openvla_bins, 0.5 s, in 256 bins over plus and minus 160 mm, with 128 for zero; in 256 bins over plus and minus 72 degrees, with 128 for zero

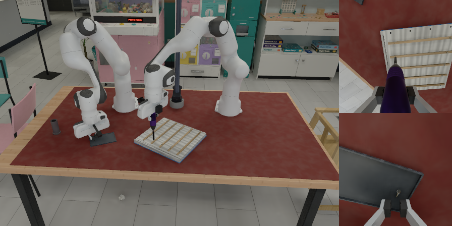R -441 136 1612, 0 86 51, -79 31 -53, 14. L -88 19 1489, -3 84 54, 64 -40 66, 35. Camera 973, 0 -86 -51

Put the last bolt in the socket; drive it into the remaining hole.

128 128 128 128 131 130 32 128 128 128 128 128 128 81
